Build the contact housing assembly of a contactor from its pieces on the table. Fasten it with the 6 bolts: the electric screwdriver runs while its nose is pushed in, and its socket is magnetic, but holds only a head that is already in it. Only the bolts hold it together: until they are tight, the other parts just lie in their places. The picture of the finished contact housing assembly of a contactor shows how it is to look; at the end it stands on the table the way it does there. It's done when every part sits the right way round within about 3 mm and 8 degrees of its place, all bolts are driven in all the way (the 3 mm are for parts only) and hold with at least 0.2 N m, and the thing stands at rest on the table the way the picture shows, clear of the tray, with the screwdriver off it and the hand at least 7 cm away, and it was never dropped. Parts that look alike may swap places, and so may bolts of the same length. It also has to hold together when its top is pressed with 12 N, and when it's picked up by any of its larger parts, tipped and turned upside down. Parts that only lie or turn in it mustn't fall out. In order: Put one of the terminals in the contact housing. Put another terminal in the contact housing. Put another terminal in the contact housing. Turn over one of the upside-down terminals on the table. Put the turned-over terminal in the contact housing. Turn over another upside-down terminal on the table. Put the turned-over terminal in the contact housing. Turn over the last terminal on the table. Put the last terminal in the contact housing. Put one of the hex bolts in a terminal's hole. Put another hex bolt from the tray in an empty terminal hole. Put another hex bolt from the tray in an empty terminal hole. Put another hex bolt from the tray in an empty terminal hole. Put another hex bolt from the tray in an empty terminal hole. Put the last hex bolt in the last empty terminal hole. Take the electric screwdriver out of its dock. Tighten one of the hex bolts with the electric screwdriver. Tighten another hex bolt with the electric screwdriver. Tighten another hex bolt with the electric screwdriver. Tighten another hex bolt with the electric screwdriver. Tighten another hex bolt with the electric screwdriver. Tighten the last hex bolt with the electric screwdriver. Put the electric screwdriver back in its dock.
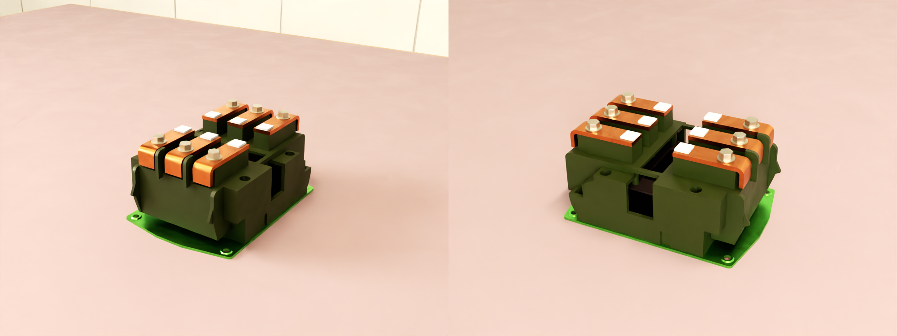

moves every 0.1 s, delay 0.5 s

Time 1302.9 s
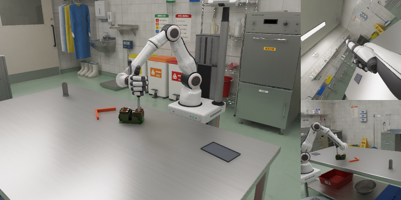C518 R508581578592491462461493408000t594635613i532566601m507566599r483562594l459564592e534527663

R501503501
hold
hold
R500503500
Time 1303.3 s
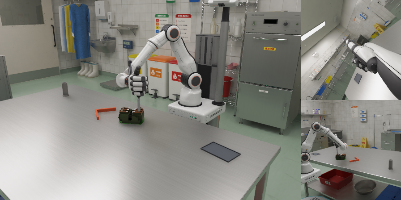C518 R508581578592491462461493408000t594635613i532566601m507566599r483562594l459564592e533527663

hold
hold
hold
hold
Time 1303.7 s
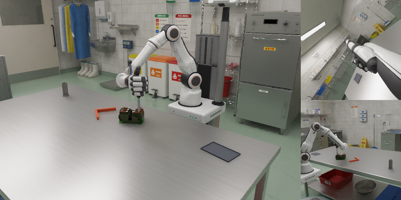C518 R508581578592491462461493408000t594635613i532566601m507566599r483562594l459564592e533527663

R501503501
hold
hold
R501502501499500497500
